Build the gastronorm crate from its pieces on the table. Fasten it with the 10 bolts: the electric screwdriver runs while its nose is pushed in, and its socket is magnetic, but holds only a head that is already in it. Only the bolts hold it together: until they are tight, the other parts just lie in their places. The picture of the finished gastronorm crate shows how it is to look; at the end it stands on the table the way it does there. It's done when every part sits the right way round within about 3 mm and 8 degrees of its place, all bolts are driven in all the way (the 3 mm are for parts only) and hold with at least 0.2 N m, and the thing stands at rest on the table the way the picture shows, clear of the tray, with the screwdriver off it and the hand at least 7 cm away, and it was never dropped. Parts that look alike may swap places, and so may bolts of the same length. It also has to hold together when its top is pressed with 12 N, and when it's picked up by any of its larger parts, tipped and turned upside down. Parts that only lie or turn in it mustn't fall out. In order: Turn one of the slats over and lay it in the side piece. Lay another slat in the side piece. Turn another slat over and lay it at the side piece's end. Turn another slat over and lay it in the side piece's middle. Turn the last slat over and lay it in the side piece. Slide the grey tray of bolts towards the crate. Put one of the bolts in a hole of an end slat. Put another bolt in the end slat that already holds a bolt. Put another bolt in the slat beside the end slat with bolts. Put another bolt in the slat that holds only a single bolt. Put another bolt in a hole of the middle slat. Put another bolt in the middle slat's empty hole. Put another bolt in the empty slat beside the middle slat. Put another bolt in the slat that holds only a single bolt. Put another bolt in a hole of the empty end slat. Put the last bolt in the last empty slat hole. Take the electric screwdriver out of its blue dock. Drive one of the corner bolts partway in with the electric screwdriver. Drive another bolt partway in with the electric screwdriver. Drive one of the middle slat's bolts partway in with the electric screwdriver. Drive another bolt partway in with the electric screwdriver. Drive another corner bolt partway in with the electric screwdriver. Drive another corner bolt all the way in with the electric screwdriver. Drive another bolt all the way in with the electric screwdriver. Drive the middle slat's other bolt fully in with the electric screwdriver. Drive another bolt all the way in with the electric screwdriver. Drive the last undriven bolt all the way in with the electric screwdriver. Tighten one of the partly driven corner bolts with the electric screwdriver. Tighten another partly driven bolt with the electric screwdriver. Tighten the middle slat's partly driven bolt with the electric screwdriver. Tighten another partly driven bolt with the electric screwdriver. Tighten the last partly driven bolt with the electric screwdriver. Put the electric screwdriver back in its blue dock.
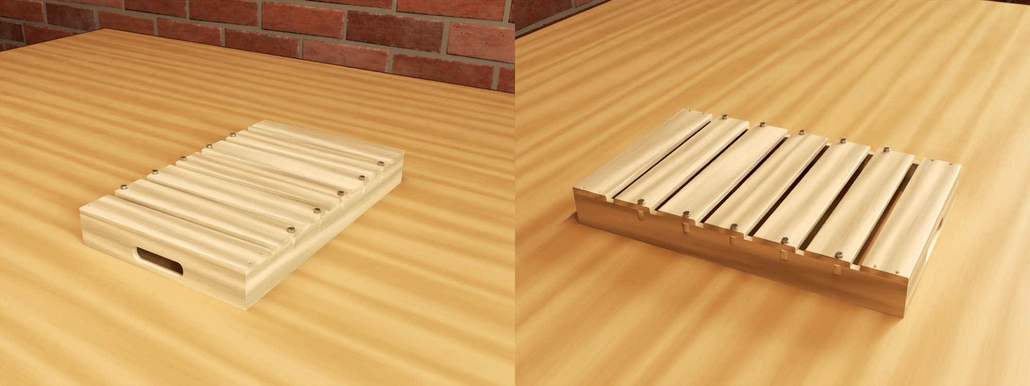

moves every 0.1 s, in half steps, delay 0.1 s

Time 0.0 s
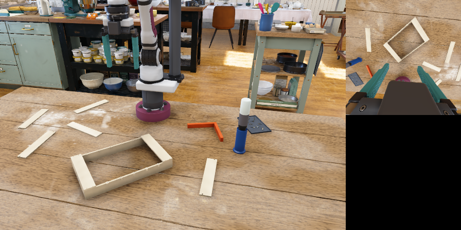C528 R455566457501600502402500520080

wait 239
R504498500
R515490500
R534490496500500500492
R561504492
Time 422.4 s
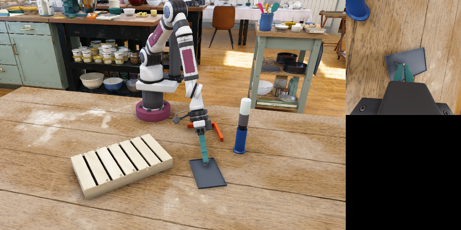C528 R522648436516589458485460410006

R497500492525560469500
R497500492525560469500
R497500492524560471500
R498500493526558472500
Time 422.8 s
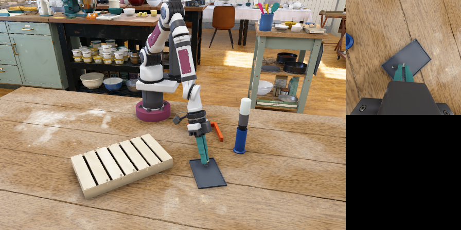C528 R522649436519592466441484421006

R499498491528558472500
R497498492528558472500
R497500492528560472500
R499500491528560472500
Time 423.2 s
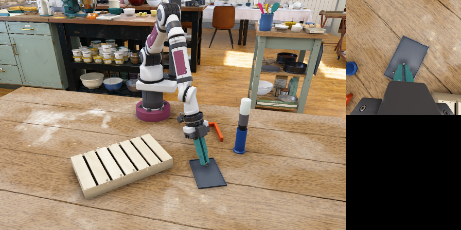C528 R522649436525593475413511453006

R497500492530560473500
R497500492532558474500
R497500492532558474500
R498500493531556476500
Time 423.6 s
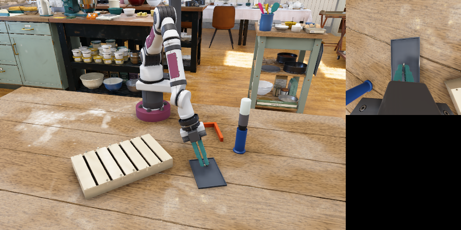C528 R523649436534592483406534498006

R498500495533556476500
R496500494536556475500
R497502492536556475500
R498502493537556476500
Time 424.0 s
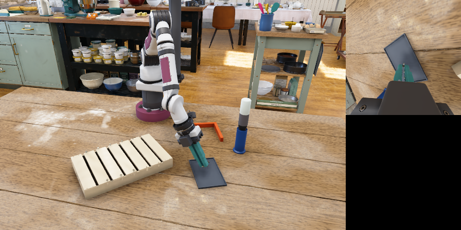C528 R524648435545589489422545544006

R498502493537554476500
R498500495540554475500
R498502495540554475500
R498502495542552476500
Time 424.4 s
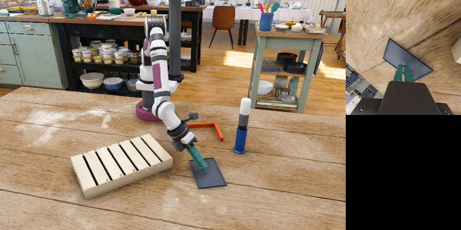C528 R525647433556582494455537581006

R498504495542550476500
R498502495542546476500
R499502497540542479500
R499506497532532485500
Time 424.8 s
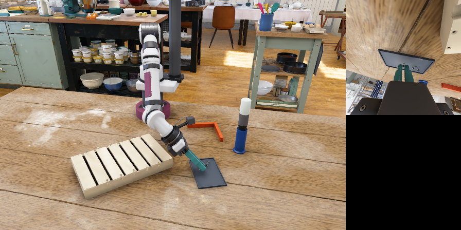C528 R526646431568573496491514599006

R498512499519518490500
R498514499508508497500
R500512500
R502508501
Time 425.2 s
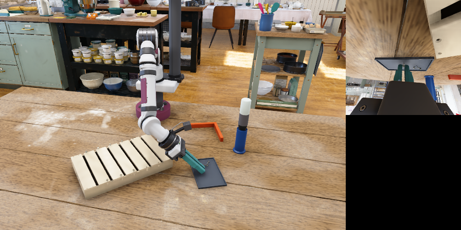C528 R526648430572570496504502600006

R502504501500500500500
hold
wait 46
R500500500500500500515
R500500500500500500506
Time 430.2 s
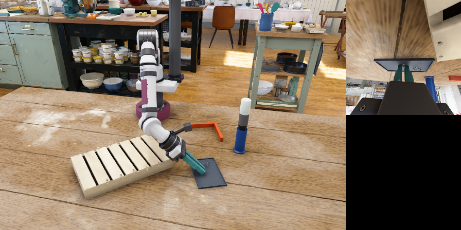C528 R526649430572570496504502600006

hold
hold
hold
R500492500501500503500
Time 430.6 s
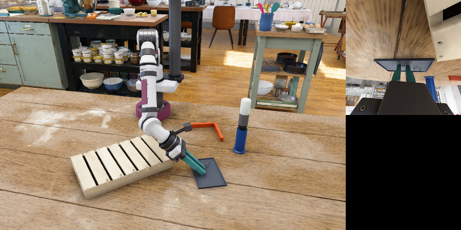C528 R526649430572570496504502600012

R500482500501500509500
R500482500503500525500
R500486500504500540500
R501492498502500550500
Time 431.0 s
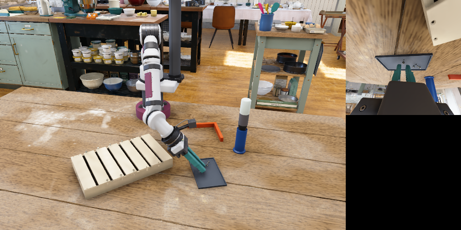C528 R526647431563578497504500600012

R501494496503500553500
R503496497503500553500
R503498499502500555500
R502500501501502556500
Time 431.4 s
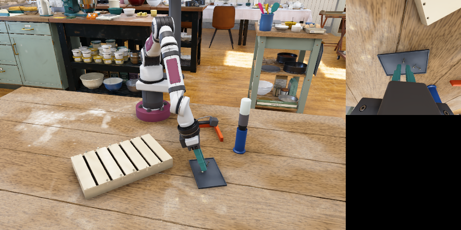C528 R526647431531595500503499600012

R500502500501502556500
R498504499502502550500
R498506499502502539500
R498508499499500523500
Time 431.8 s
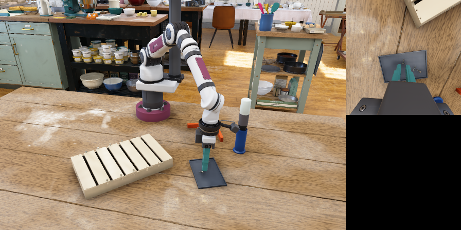C528 R526649430494600501504499600012

R498510499501500509500
R500508500
hold
hold
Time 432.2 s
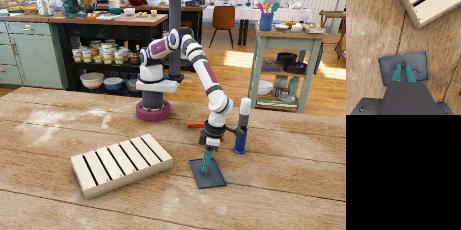C528 R525650430487599502504499600012

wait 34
R500502500
R500510500500502500500
R500516500500504500500
R501516498
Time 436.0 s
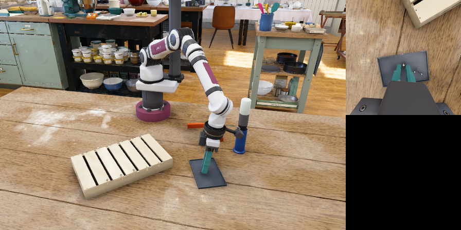C528 R525652430488599502505499600012

R501510498
R500506500
hold
hold
hold
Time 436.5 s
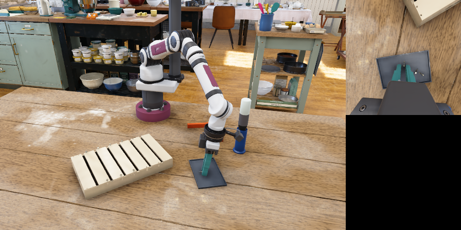C528 R526653430488599502506499600012

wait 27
R500502500500500500497
hold
hold
hold
R500502500500500500491
hold
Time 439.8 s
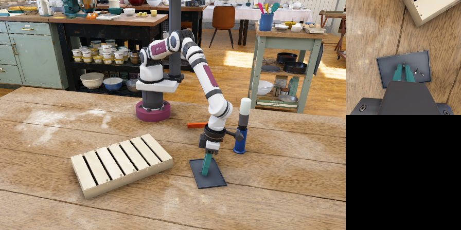C528 R526653430488599502506499600007

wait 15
R500494500
R498478499498496499500
R494466500496482505500
R489464500497460512500
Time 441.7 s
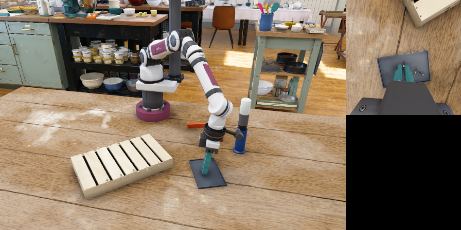C528 R525652430488599501505500600006

R485468500501442520500
R478472500503436525500
R475474499505436526500
R473478498508436529500
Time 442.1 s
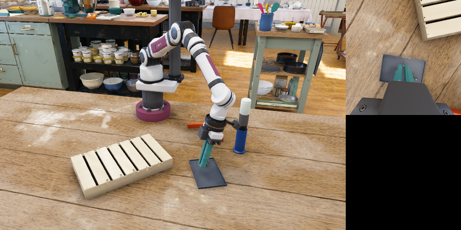C528 R521645431478597494469499595006

R471480497510436530500
R468482498512436530500
R467482498515438532500
R467484498517440534500
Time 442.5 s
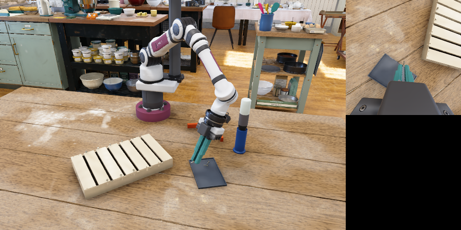C528 R514641431464592486431483571006

R467486496516442536500
R467486496518442537500
R465488497522444537500
R463490496524446537500
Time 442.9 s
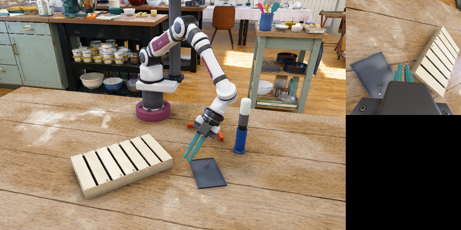C528 R505637431450584478416458533006

R462490498525448540500
R465492497527448541500
R467492498527448541500
R467494498529450541500
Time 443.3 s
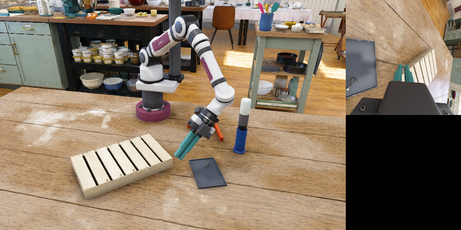C528 R496634429438573471426434491006

R467492498531452542500
R465494497533454543500
R465492497533456543500
R465494497534456544500
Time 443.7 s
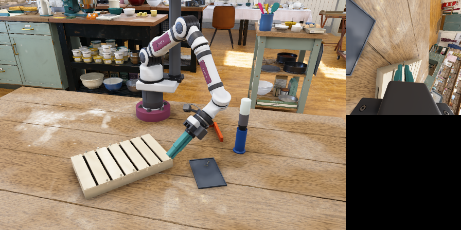C528 R488631428431561462457423453006

R467494498534458544500
R468496498536458544500
R470498499536460544500
R471500497538462545500
